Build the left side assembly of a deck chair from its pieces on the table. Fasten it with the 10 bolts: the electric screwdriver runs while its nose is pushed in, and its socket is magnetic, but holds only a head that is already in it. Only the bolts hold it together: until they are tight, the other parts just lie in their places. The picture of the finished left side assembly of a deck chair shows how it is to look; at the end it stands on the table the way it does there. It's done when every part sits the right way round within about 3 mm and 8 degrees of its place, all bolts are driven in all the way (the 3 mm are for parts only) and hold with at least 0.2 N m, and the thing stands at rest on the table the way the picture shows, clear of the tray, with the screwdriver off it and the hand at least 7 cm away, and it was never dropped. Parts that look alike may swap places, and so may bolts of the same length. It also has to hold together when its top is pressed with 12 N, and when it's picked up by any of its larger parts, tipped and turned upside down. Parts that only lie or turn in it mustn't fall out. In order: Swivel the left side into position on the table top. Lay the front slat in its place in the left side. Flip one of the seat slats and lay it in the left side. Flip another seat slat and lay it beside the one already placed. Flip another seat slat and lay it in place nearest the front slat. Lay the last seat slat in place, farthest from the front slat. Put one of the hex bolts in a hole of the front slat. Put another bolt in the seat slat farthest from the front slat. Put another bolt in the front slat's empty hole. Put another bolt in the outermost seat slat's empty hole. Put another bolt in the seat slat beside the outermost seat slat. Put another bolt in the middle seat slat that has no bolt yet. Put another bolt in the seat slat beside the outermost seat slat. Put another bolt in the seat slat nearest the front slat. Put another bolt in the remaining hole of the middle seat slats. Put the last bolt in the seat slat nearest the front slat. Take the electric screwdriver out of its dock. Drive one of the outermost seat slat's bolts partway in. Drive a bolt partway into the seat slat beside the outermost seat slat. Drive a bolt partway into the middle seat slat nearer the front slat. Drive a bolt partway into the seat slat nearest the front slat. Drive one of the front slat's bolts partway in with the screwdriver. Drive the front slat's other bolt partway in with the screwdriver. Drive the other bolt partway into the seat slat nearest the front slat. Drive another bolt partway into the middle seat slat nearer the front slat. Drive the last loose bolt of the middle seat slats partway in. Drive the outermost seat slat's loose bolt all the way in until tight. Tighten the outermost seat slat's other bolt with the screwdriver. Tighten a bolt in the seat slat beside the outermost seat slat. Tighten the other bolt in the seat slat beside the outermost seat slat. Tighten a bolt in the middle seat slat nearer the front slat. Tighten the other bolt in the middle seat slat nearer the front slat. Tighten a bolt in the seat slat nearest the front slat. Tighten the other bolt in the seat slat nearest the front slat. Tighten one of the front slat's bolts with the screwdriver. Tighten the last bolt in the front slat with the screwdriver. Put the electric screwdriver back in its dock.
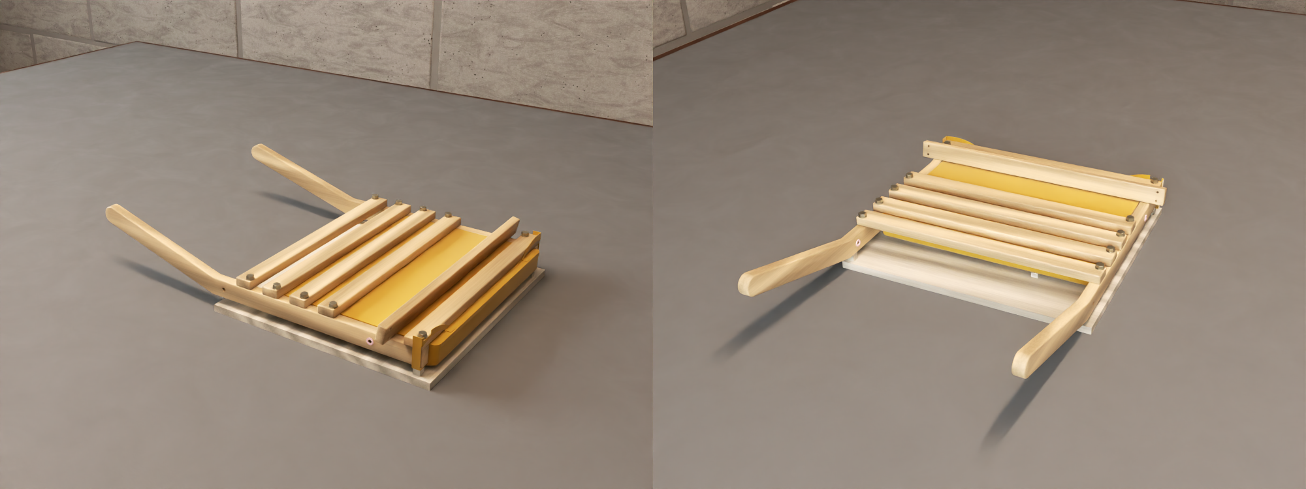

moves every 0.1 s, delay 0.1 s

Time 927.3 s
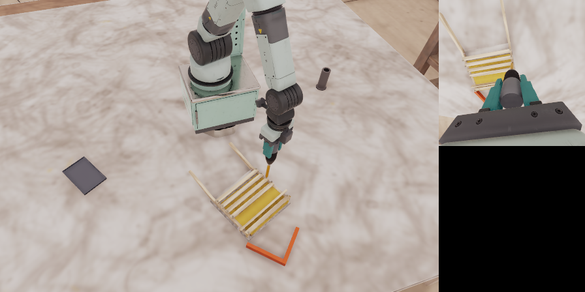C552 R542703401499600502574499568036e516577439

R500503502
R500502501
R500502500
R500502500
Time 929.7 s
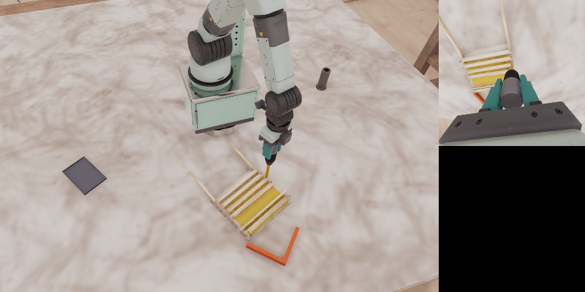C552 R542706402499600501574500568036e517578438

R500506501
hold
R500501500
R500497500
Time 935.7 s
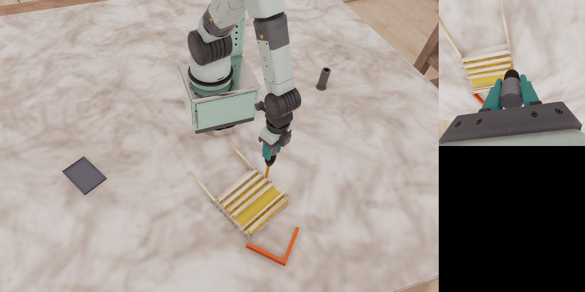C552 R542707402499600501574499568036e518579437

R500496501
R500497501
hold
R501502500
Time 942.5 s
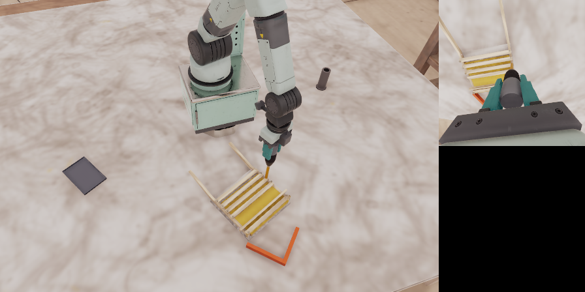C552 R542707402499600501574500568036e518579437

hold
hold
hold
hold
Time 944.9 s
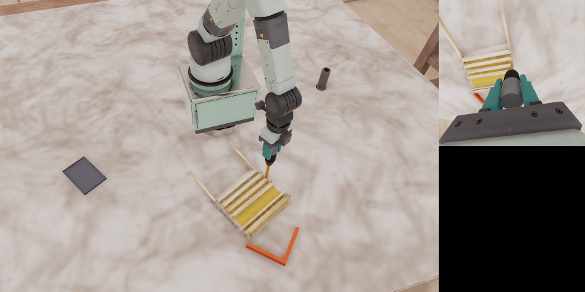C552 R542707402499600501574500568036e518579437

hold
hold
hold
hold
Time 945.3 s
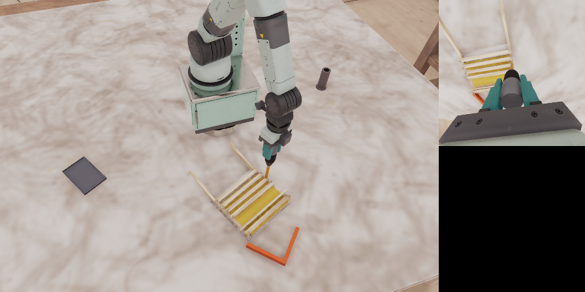C552 R542707402499600501574500568036e518579437

hold
hold
hold
hold
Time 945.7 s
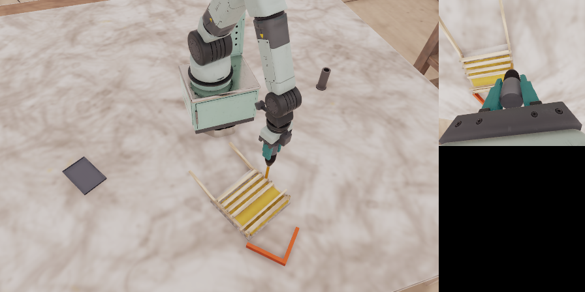C552 R542707402499600501574500568036e518579437

hold
hold
hold
hold
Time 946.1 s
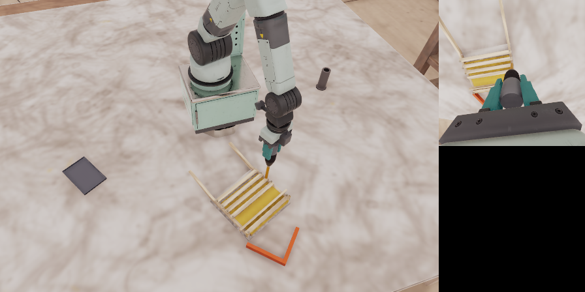C552 R542707402499600501574500568036e518579437

hold
hold
hold
hold
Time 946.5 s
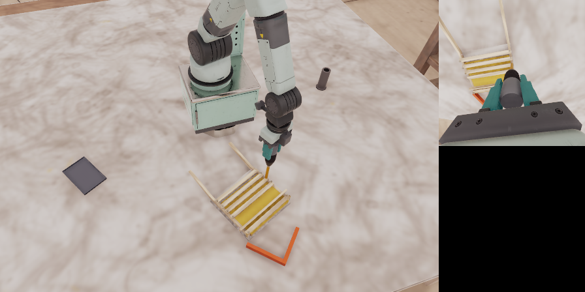C552 R542707402499600501574500568036e518579437

hold
hold
hold
hold
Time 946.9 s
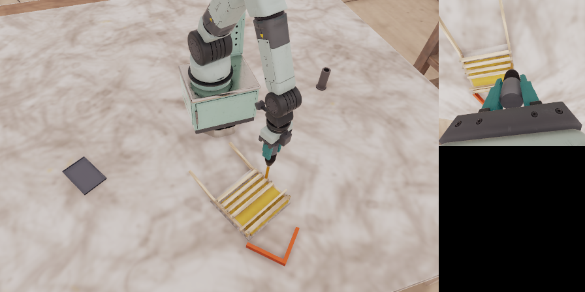C552 R542707402499600501574500568036e518579437

hold
hold
hold
hold
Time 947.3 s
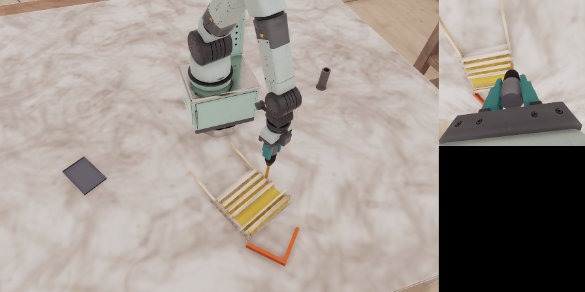C552 R542707402499600501574500568036e518579437

hold
hold
hold
hold
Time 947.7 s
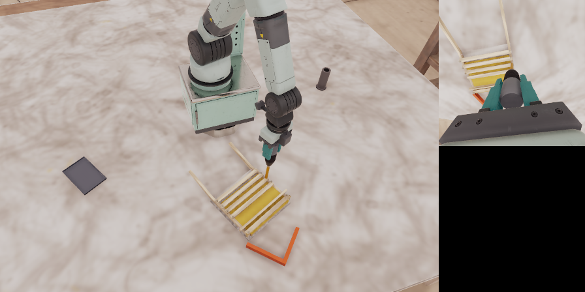C552 R542707402499600501574500568036e518579437

hold
hold
R500498500
R501497499501500500500
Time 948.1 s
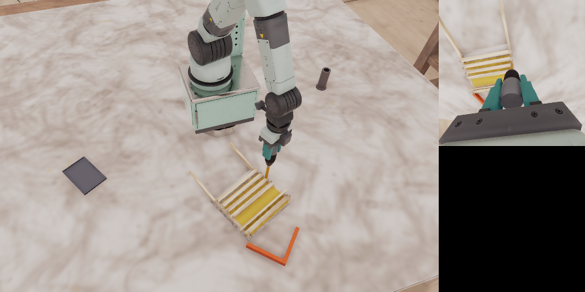C552 R542707402499600501574500568036e518579437

R504497496504500503500
R506497493506500505500
R508498491507500506500
R509499490507500506500
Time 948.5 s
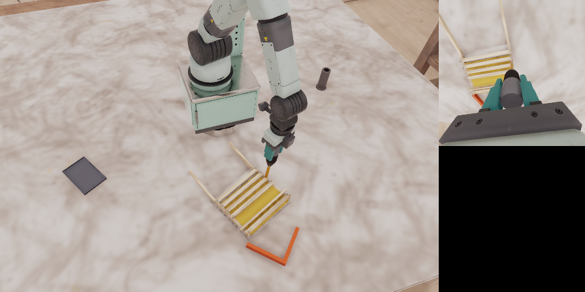C552 R543706400495600507573499568036e520581435

R508500491506500506500
R507500492505500505500
R506500492505500505500e514513491
R506501492505500506500
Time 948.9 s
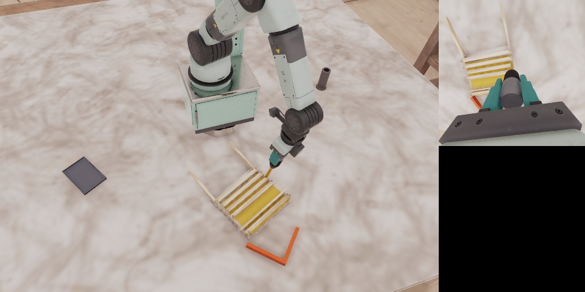C552 R547706397486598517574499568036e525586430

R507502492505500506500
R507502492505500506500
R507502493506500505500
R506502494505500504500
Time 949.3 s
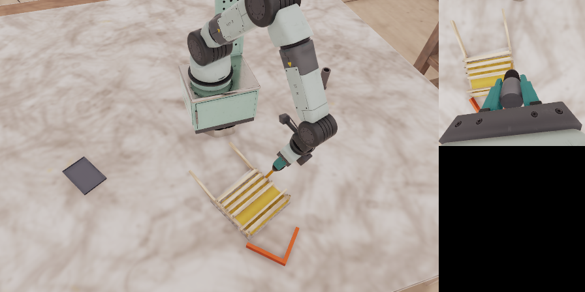C552 R550707393477594525574500567036e531593425

R503501496503500503500
R501498499
R499493501499500499500
R498489502496500496500
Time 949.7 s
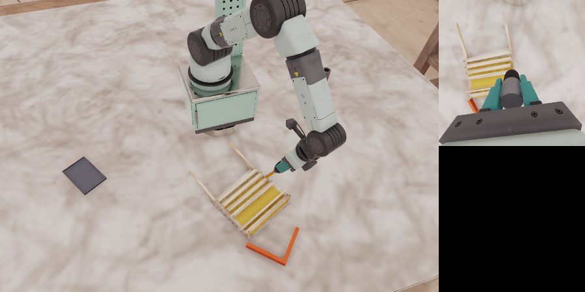C552 R551708392474592530574499567036e533596423

R496489504492500493500
R495491505489501491500
R495492505488501490500
R494492506488500489500
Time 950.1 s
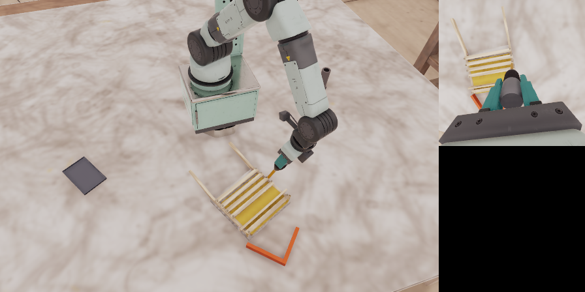C552 R550704393483597519574500567036e528588429

R494493506489500490500
R495495505491501492500
R497497503495501495500
hold
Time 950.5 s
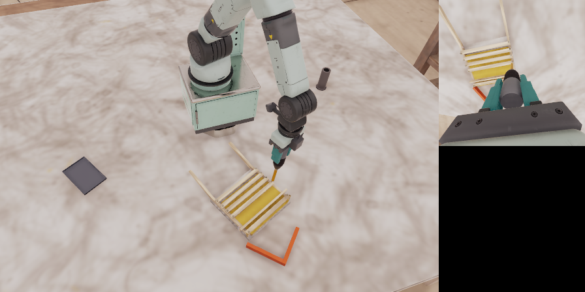C552 R547702395498600502575500567036e520580437

hold
hold
hold
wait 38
R500502502
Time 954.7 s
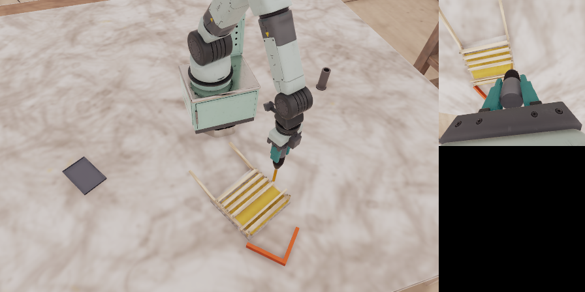C552 R547701396499600501575500566036e519579438

R499504504
R498505505
R498504505
R499504503
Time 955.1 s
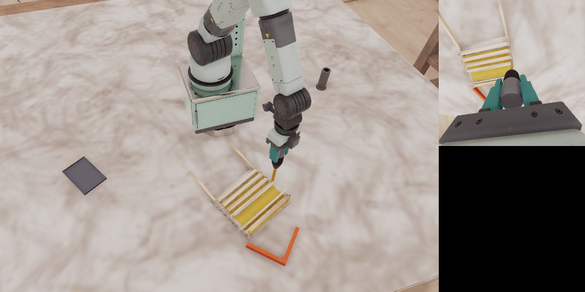C552 R546704397499600501575500566036e519579437

R499503501
R499502500
R500502500
R500502500
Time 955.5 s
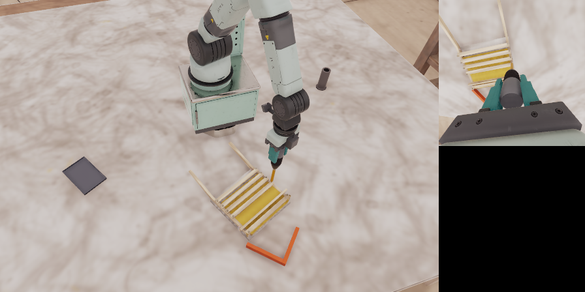C552 R546705398499600501575500566036e520580437

R500503499
R500504499
R500505500
hold
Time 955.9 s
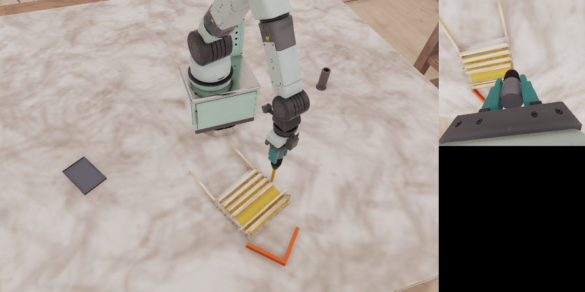C552 R546706398499600501575499566036e520580436

hold
R500499500
R500497501
hold
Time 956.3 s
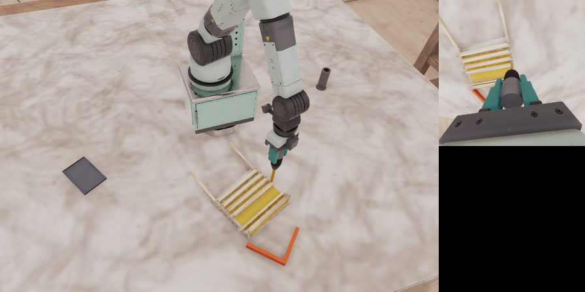C552 R546706398499600501575500566036e520580436

R501498500
hold
R500498500
hold
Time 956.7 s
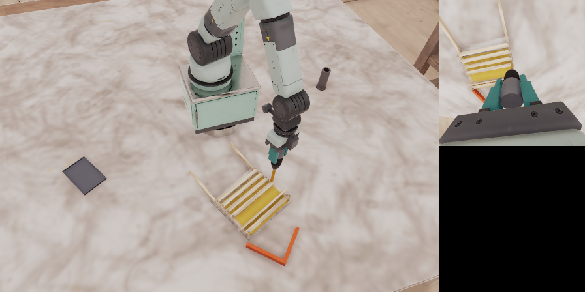C552 R546706398499600501575500566036e520580436

hold
hold
hold
hold
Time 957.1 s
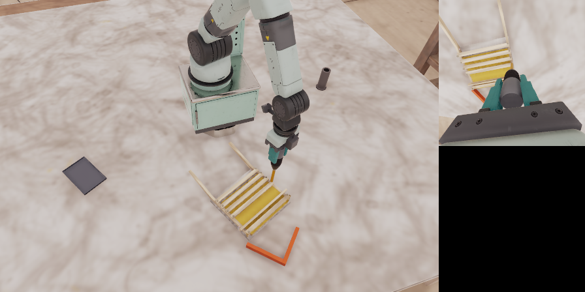C552 R546706398499600501575500566036e520580436

hold
R500501500
R500505501
R500506501
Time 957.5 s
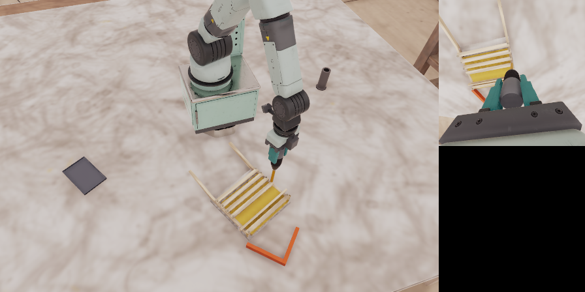C552 R546706398499600501575500566036e520580436

hold
R500501501
R500497500
R500497500
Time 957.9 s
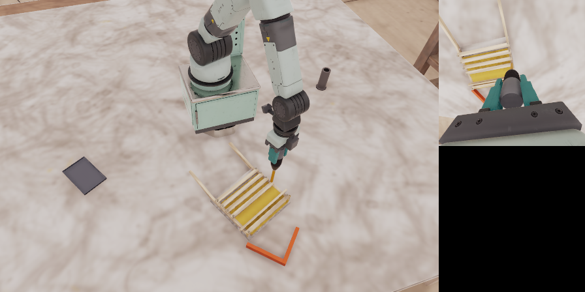C552 R546706398499600501575500566036e521580436

R500498500
R500500500
R501504500
R501506501
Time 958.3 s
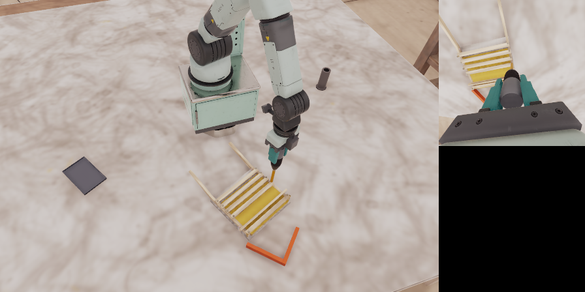C552 R546706398499600501575500566036e521581436

hold
R500501501
R500497501
R500496501
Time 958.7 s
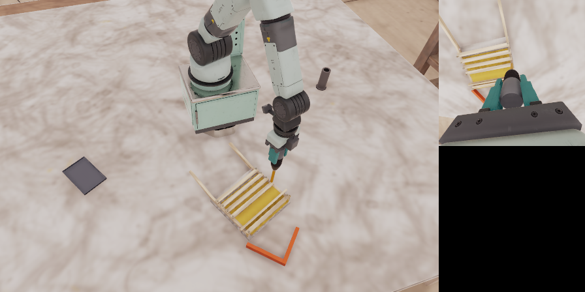C552 R546706398499600501575500566036e521581436

hold
R500500500
R500504500
R501506501
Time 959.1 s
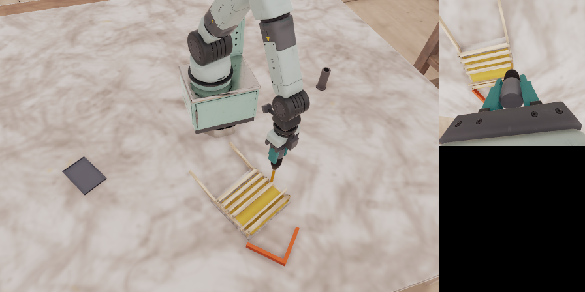C552 R546706398499600501575500566036e520580436

hold
R500501501
R499497500
R499496500
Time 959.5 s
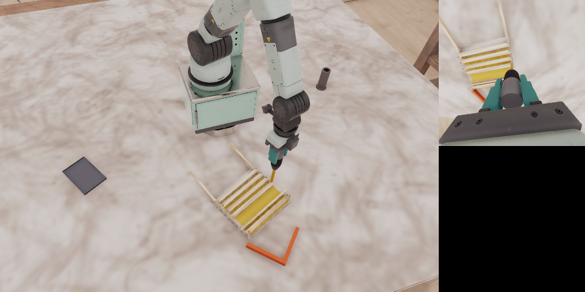C552 R546706398499600501575500566036e520580436

hold
R501500500
R501505500
R501507501
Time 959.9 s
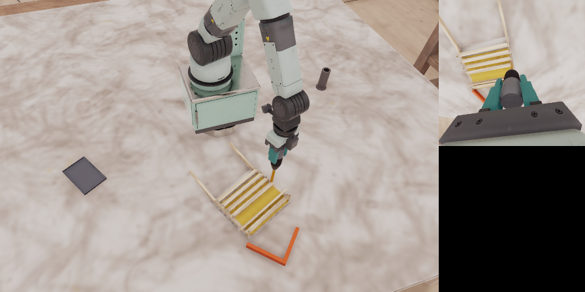C552 R546706398499600501575500566036e520580436

hold
R500501501
R499497500
R499496500
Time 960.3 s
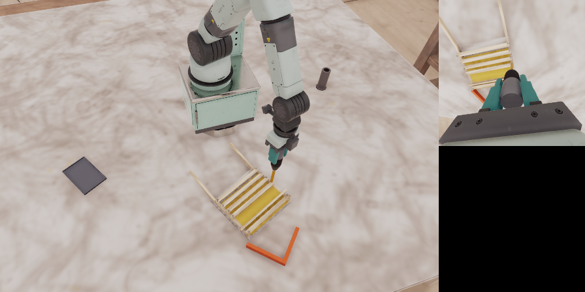C552 R546706398499600501575500566036e521581436

R500498500
R500500500
R500504500
R500506501
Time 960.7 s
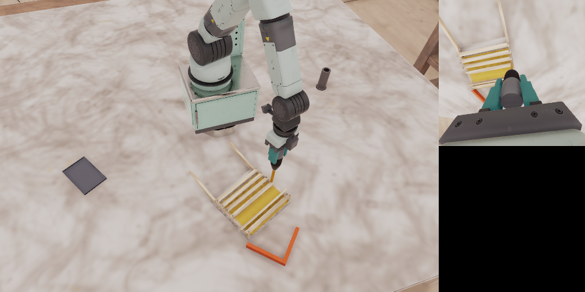C552 R546706398499600501575500566036e520580436

R501505501
R500501501
R500497500
R499496500
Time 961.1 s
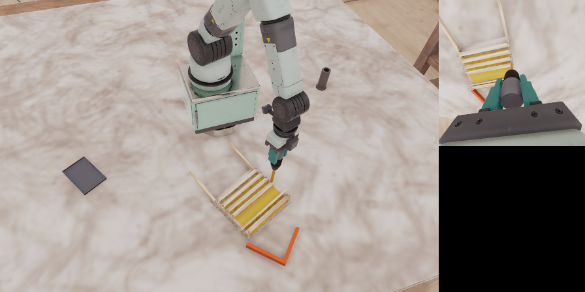C552 R546706398499600501575500566036e521581436

hold
R500500500
R501504500
R501507501
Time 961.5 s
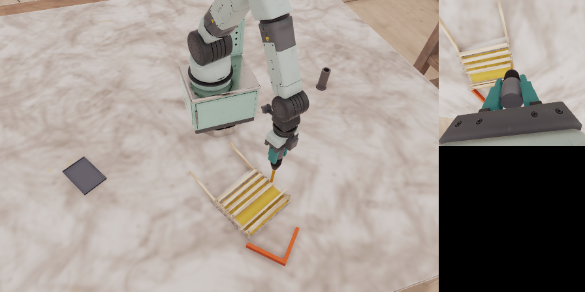C552 R546706398499600501575500566036e520580436

hold
R500501500
R500496500
R499496500
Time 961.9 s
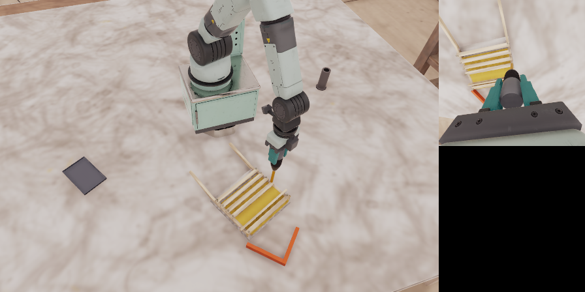C552 R546707398499600501575500566036e521581436

R500498500
R500500500
R501505500
R501507500
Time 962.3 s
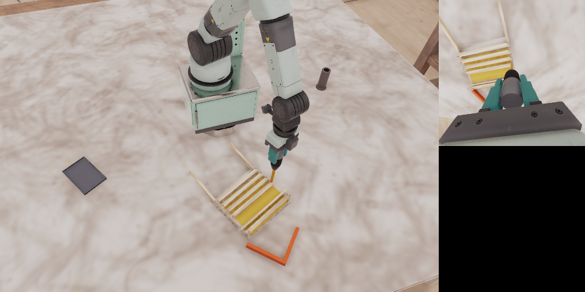C552 R546706398499600501575500566036e520581436

hold
R500501500
R499496500
R499496500
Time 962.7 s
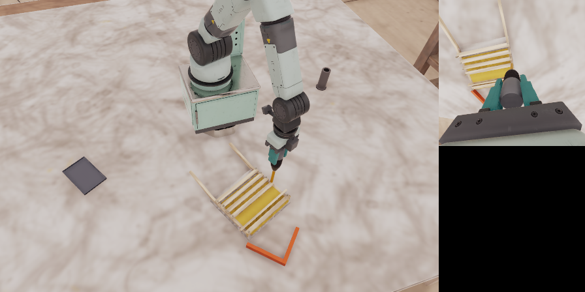C552 R546706398499600501575500566036e520581436

hold
hold
hold
hold
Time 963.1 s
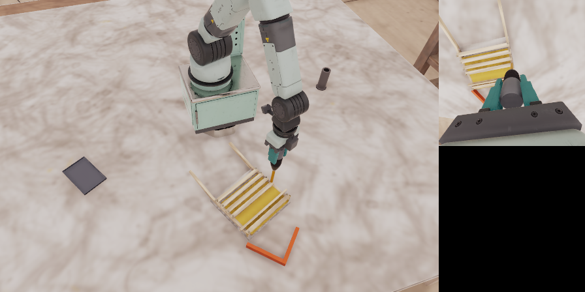C552 R546706398500600501575499566036e520581436

hold
hold
hold
hold
